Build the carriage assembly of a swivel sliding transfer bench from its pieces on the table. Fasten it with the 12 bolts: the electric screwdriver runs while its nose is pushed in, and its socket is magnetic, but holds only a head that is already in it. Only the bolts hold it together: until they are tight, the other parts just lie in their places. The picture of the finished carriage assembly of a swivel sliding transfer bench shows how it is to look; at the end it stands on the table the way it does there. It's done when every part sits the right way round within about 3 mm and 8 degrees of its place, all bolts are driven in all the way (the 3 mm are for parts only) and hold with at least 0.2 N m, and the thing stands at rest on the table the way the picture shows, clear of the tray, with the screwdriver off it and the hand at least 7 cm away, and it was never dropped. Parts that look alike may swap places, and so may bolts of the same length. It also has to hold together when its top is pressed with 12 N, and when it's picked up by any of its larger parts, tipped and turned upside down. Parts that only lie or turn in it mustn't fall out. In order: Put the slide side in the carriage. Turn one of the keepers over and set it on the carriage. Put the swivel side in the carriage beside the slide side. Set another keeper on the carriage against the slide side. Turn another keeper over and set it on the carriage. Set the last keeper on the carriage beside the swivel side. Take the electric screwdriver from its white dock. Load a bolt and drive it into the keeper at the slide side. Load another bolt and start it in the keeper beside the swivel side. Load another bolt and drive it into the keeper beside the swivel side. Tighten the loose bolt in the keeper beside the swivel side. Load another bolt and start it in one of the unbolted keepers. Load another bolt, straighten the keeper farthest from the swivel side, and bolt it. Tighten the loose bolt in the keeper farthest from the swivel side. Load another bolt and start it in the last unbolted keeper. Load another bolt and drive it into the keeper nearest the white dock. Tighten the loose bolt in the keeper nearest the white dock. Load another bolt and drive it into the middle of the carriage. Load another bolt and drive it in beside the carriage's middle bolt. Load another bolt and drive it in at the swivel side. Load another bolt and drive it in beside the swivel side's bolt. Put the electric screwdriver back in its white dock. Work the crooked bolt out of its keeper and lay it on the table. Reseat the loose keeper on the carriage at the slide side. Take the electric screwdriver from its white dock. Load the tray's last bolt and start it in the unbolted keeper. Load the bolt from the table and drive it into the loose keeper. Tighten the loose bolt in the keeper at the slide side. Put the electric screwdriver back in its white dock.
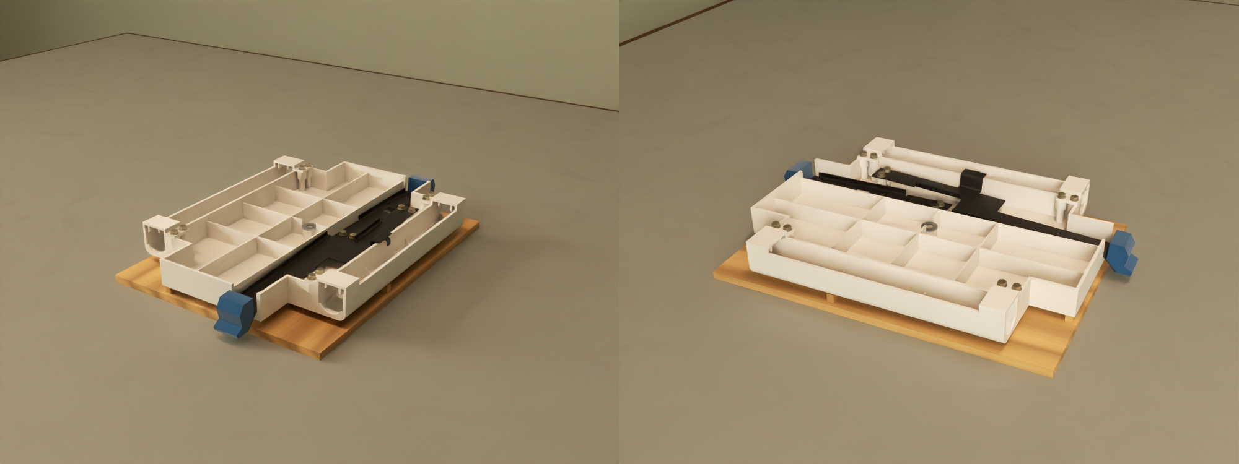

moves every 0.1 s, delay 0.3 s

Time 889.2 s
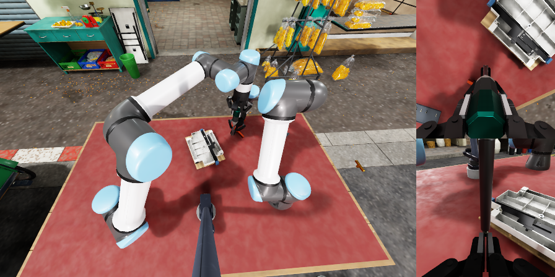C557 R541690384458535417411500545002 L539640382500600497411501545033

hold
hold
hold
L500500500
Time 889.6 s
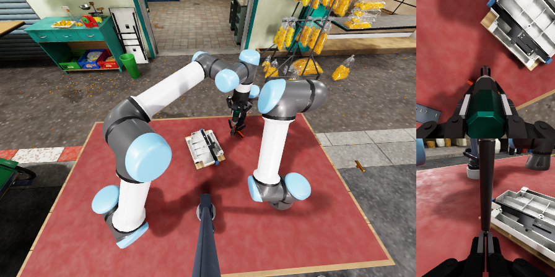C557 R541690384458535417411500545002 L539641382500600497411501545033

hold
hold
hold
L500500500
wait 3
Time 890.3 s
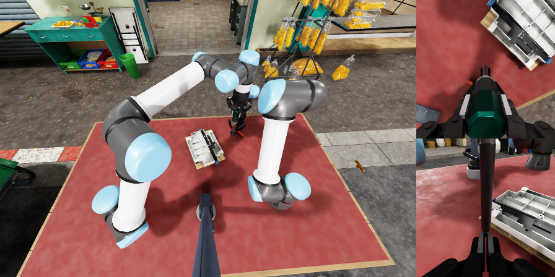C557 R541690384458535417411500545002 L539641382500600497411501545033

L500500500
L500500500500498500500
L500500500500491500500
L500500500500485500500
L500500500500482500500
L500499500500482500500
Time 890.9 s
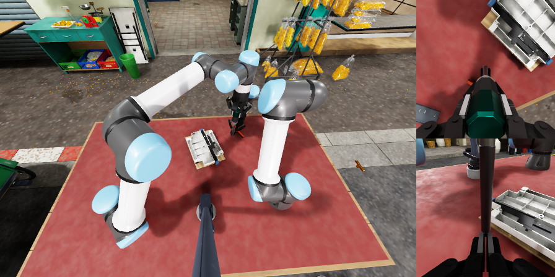C557 R541690384458536417411500545002 L539641382500600497408501540033

L500500500500482500500
L500500500500482500500
L500500500500482500500
L500500500500485500500
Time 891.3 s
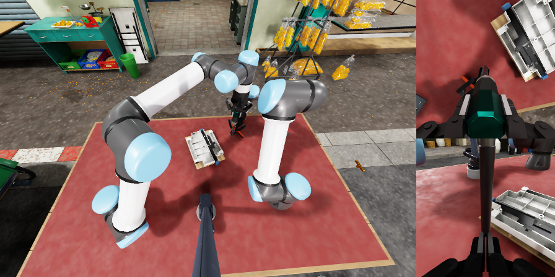C557 R541690384458536417411500545002 L539641382501600497401501513033

L500500500500499500500
L500500500500512499500
L500500500500518500500
L501500500500518500500
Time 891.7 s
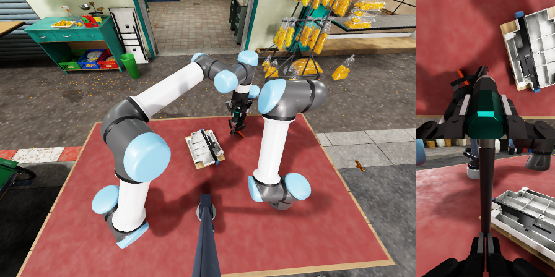C557 R541690384458536417411500545002 L539642382501600496400501497033

L500501500500518500500
L500501500500518500500
L500500500499518500500
L500500500500518500500
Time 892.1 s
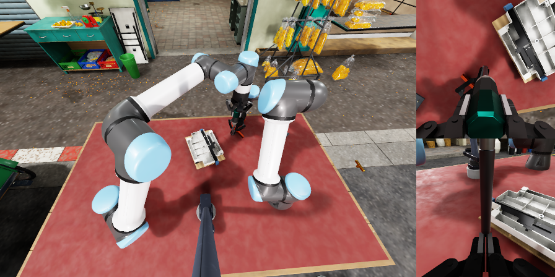C557 R541690385458536417411500545001 L539642382500600497403501523033

L500500500500519500500
L500500500500518500500
L500500500500518500500
L500500499500518500500
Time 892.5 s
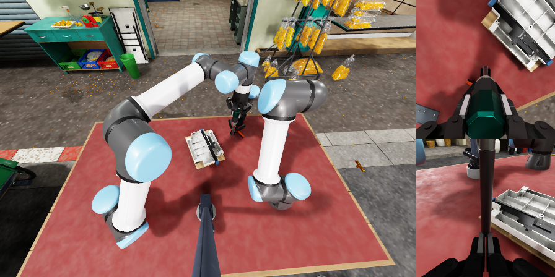C557 R541690384458536417411500545001 L539642382499600497413501550033

L500499500500518500500
L500499500500518500500
L500499500500518500500
L500500499500517500500
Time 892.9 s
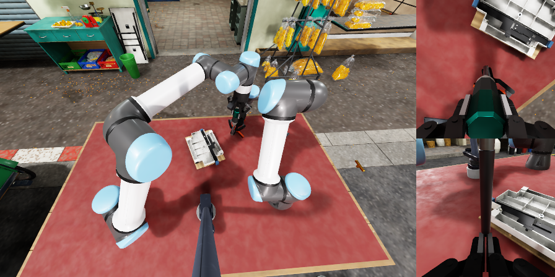C557 R541690384458536417411500545002 L539642382499600497430501572033

L500499500500510500500
hold
hold
hold
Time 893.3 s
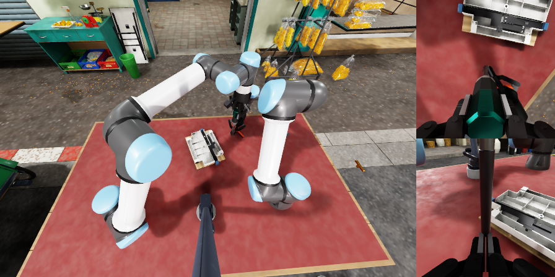C557 R541690384458536417411500545001 L539642382498600498448501585033

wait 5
R500500500500500500514 L500498500
R500501500500500500506
hold
R500500500
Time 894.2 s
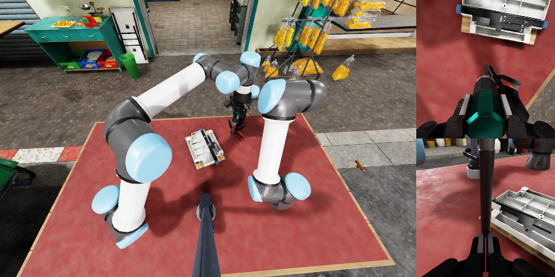C557 R541690384458536417411500545001 L539642382498600498448501585033

hold
L500496499
L500491497
R501500503 L497487492
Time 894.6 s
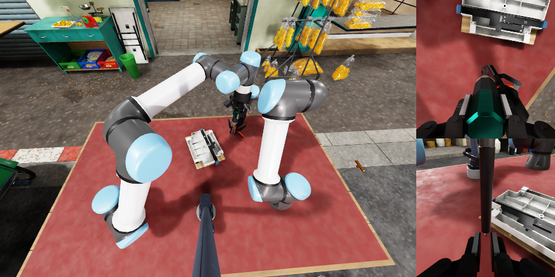C557 R541690384458536417411500545012 L539641382498600498448501585033

R503500507 L493487486
R504500507 L493491487
hold
hold
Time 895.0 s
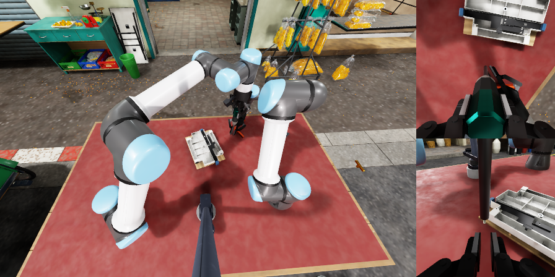C557 R542690386458536417411500545012 L537637377499600498448501585033

hold
L500498500
hold
hold
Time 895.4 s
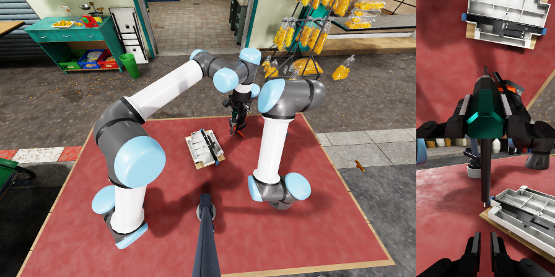C557 R542690387458536417411500545012 L537636377498600498448501585033

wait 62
R502499505 L497500498500499500500
R505499510 L492501495500497500500
R503500506504497501500 L482502488500494500500
R499501497510494501500 L471503481500491500500
R494501488514491500500 L463504476500489500500
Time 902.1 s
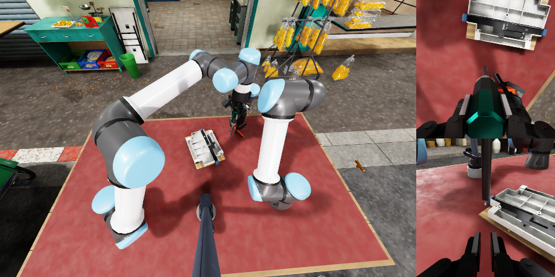C557 R544690389458536417411499545012 L534637375498600498445501584033

R492502482516490500503 L459505474500487500500
R489502478516490500503 L457506474500486501500
R488501478516490499494 L458506475500487501500
R489501477516490499500 L458506476500488501500
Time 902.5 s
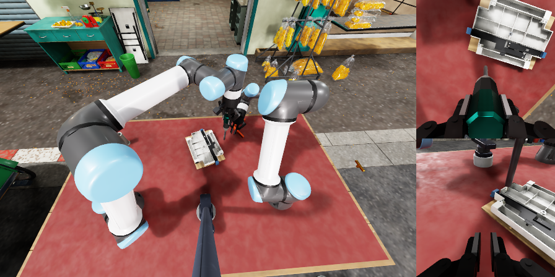C557 R541690385467550420406492533016 L520640366499600498433501574033

R489500476516489500500 L458505476500487500500
R489500477516489499500 L459506476499487501500
R489500477515489499500 L459507474499487501500
R489500477514488498500 L467512479500490501500
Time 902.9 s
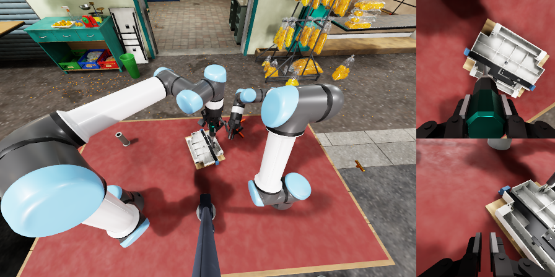C557 R536691374479568430402486515010 L502643356500600498420501560033

R488500478514488498500 L477518486500493501500
R488501479514487498500 L487519492500496501500
R490501479514487498500 L496515498
R489500478514487497500 L500509500
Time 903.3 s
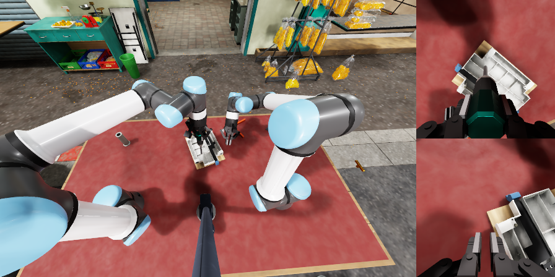C557 R530691363495584445401488492010 L486650346500600497411501545033

R489501478513487497503
R490506479511488498500
R492514483510490498500
R495518490507494499500
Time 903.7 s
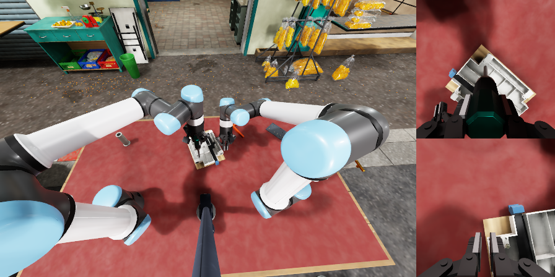C557 R526692353508593463405496470010 L486654346500600497411501545033

R499517496503498500503
R501511499501500500496
R500504500500500500500
hold
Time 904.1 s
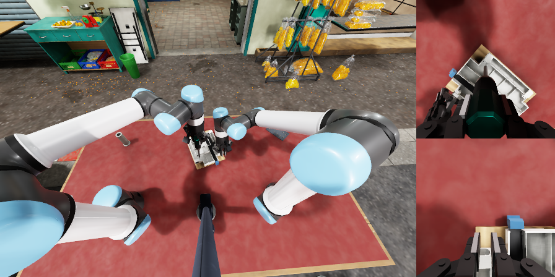C557 R524699350512595471407500463013 L486654346500600497411501545033

hold
hold
hold
hold
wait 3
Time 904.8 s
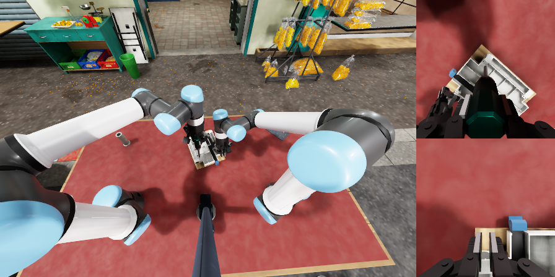C557 R524700350512595471407500463009 L486654346500600497411501545033

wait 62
R500502500 L500500500
R500507501 L498503499
R500512502501500500500 L497505498
R499517502 L497505498
R499519501501501501500 L498504499
R500516500 L499503499
R501510500
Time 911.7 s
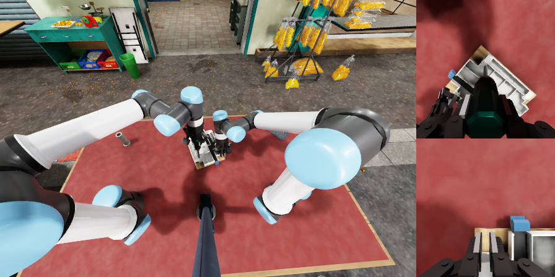C557 R524703350512595472407501463009 L485655346500600497411501545033

R500506500 L500499500
R500504500
R500503500
hold
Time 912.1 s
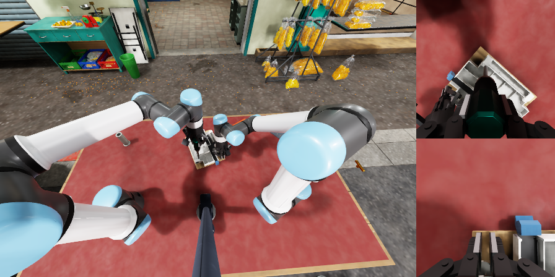C557 R524710350511595472407500464009 L485657345500600497411501545033

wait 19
L501500501
hold
L501500500
hold
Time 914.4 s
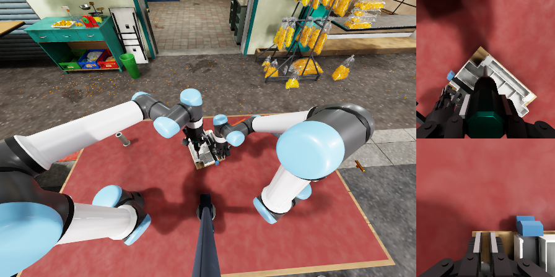C557 R524710350511596472407500464009 L485657346500600497411501545033

L500500500
L500501500
hold
hold
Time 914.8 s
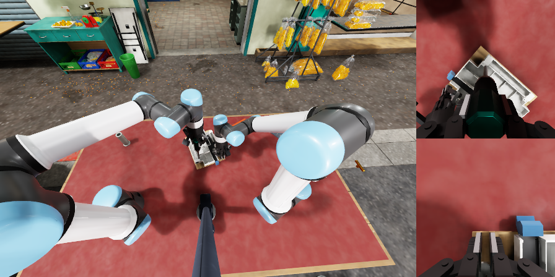C557 R524710350511596472407500464009 L485657346500600497411501545033

L500499500
L500500500
hold
L500500500
L500500500
L500500500
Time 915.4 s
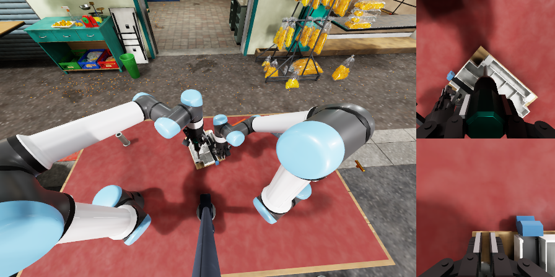C557 R524710350511596472407500464009 L485658346500600497411501545033

L500500500
hold
hold
hold
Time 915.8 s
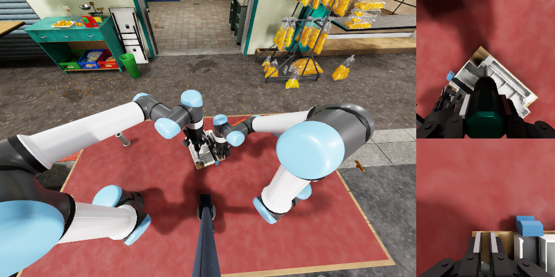C557 R524710350511596472407500464009 L485658346500600497411501545033

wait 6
L500499499
L500499498
hold
hold
hold
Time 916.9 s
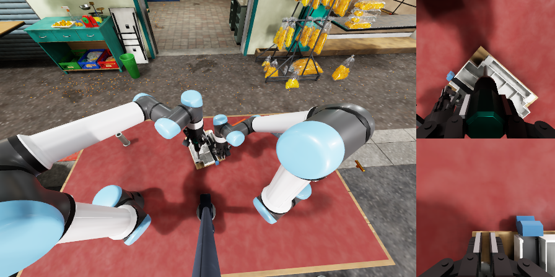C557 R524710350511596472407500464009 L485658345500600497411501545033

hold
hold
hold
hold
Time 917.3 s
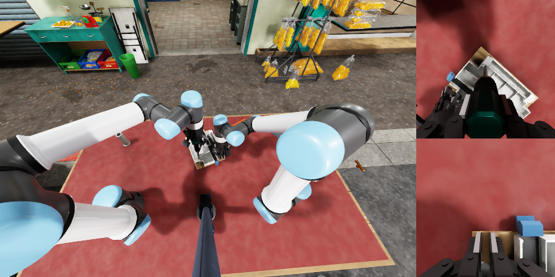C557 R524710350511596472407500464009 L485658345500600497411501545033

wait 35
L500500501
L500501501
hold
L499500500
L499500500
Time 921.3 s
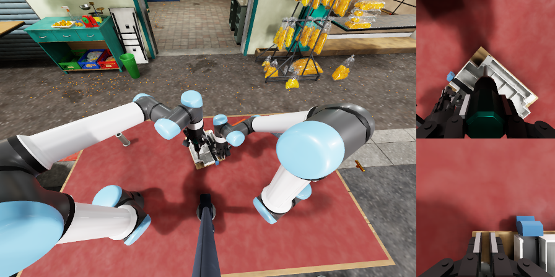C557 R524710350511596472407500464009 L485659345500600497411501545033

L499500500
L500501500
L500501499
L501501499
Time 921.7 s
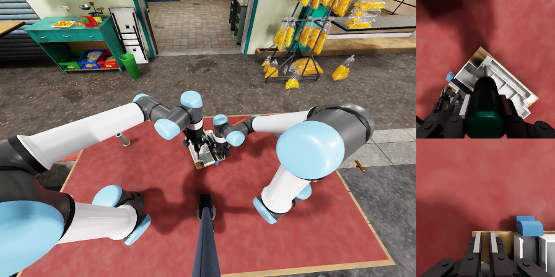C557 R524710350511596472407500464009 L485659345500600497411501545033

hold
L501501500
L501501501
L500501501
L499501501
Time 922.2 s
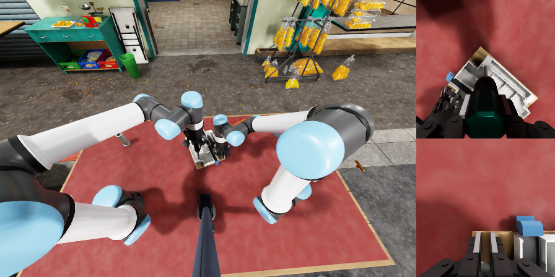C557 R524710350511596472407500464009 L485659345499600498411500545033

hold
L499501500500499500500
L499501499
hold
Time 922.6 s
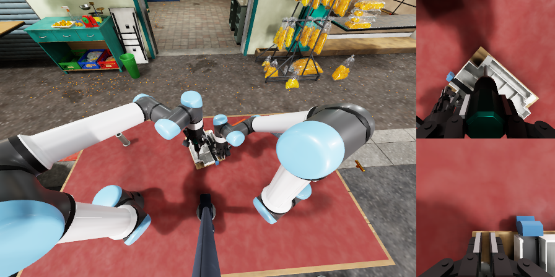C557 R524710350511596472407500464009 L485659345500600497411501545033

L500501499
hold
hold
hold
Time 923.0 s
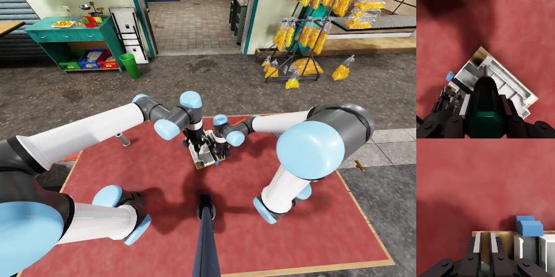C557 R524710350511596472407500464009 L485659345500600497410501544033

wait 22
L501500500
hold
L500501500
hold
hold
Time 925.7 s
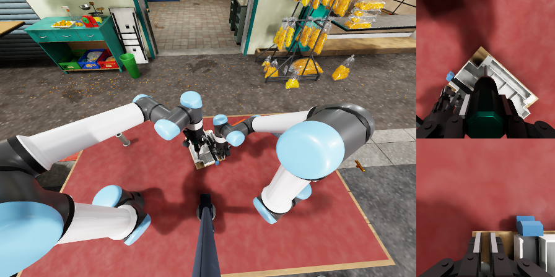C557 R524710350511596472407500464009 L485659345500600497410501544033

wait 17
L500502500
L500503500
L500503500
L500503500
L500503500
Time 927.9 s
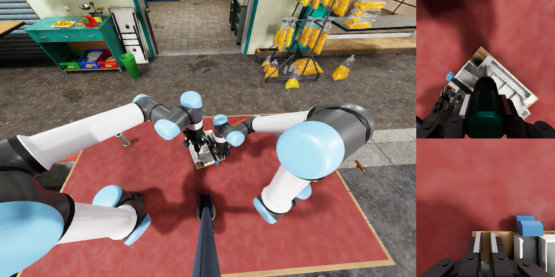C557 R524710350511596472407500464009 L485659345500600497410501545033

L500503500
L500503500
L500504500
hold
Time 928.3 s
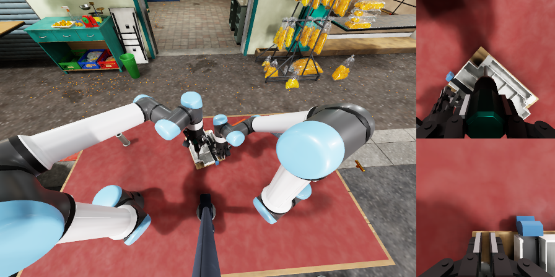C557 R524710350511596472407500464009 L485660345500600497410501545033

hold
hold
hold
hold
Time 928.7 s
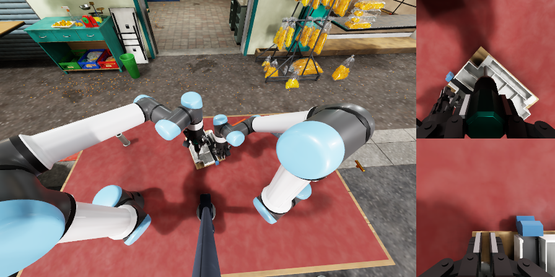C557 R524710350511596472407500464009 L485660345500600497410501545033

hold
hold
L500501499
L500498499
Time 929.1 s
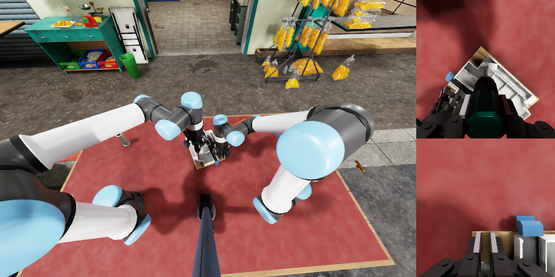C557 R524710350511596472407500464009 L485660345500600497410501544033

L500497500
hold
hold
hold
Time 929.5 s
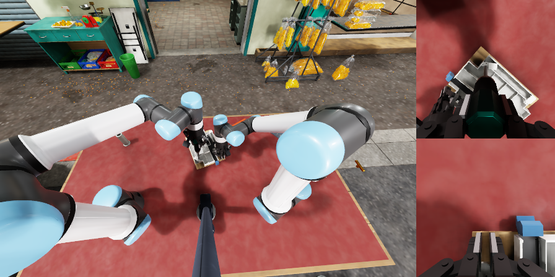C557 R524710350511596472407500464009 L485660345500600497410501544033

hold
hold
hold
hold
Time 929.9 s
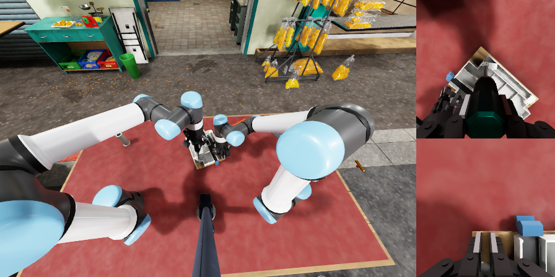C557 R524710350511596472407500464009 L485660345500600497410501544033

hold
hold
hold
hold
